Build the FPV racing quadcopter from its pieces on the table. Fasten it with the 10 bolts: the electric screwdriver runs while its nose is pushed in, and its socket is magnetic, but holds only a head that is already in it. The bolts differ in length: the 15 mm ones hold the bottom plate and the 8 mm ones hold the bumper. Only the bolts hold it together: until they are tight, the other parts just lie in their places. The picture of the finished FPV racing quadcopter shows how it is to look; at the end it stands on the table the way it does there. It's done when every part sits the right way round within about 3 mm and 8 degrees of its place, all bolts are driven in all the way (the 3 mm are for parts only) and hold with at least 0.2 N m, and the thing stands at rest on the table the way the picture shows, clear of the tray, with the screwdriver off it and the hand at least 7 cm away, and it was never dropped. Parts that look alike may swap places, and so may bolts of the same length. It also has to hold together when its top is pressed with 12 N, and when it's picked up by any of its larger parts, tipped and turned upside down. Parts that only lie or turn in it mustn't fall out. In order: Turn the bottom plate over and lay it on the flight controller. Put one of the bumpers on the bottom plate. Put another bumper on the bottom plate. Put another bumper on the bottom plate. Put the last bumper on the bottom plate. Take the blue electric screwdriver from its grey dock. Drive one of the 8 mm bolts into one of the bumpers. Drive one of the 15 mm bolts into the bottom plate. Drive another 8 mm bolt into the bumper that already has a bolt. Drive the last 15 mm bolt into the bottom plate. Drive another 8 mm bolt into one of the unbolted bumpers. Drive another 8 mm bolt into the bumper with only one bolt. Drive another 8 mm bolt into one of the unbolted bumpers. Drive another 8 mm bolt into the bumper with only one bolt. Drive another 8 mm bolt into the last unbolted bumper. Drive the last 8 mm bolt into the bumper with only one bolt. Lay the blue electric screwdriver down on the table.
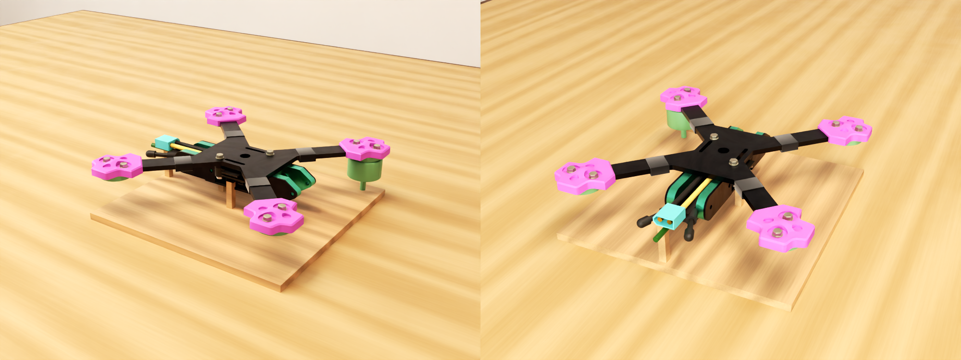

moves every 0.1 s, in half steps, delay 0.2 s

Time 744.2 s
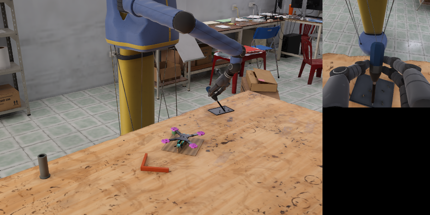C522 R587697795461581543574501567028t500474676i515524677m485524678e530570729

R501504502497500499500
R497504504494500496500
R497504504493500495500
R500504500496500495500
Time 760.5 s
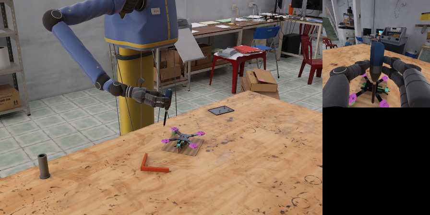C522 R503660659597510478478499402028t500474676i515524678m485524678e359571730

R495532494497502490500e531552487
R498530501
R500526504
R503514505
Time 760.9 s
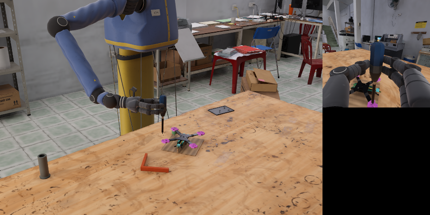C522 R499665654598502478478498402028t500474676i515524678m485524678e365579727

hold
hold
hold
hold
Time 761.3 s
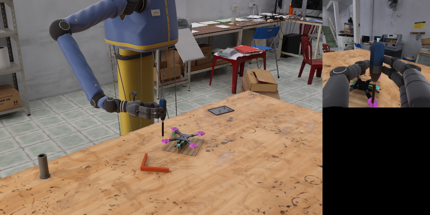C522 R499667654597502478478498403028t500474676i515524678m485524678e366580727

hold
hold
hold
hold
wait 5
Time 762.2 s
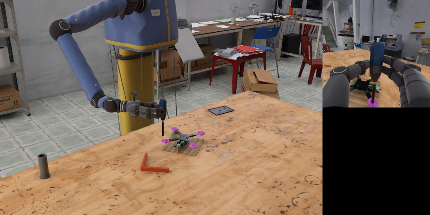C522 R499667654597502478478498403028t500474676i515524678m485524678e366580727

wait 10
Rm500482494
hold
hold
Ri500481493
hold
hold
hold
hold
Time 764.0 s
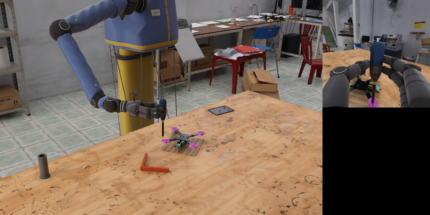C522 R499667654597502478478498403028t500474676i515524678m485524678e366580727

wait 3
R503500501
R507506501
R509508500
R505506502498500501500
R504504503
R499504503
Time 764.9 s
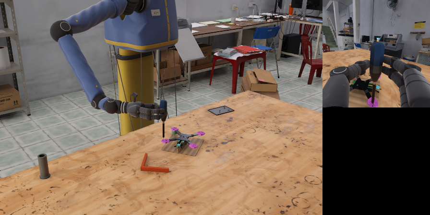C522 R501670653597502478478498403028t500474676i515524678m485524678e368582726

R499502503
R499498503
hold
hold
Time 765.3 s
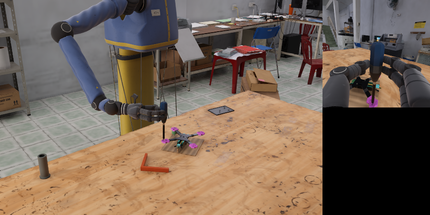C522 R501671653597502478478498403028t500474676i515524678m485524678e368583726

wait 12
R498496505
hold
R497498504
R499498503
R499498503
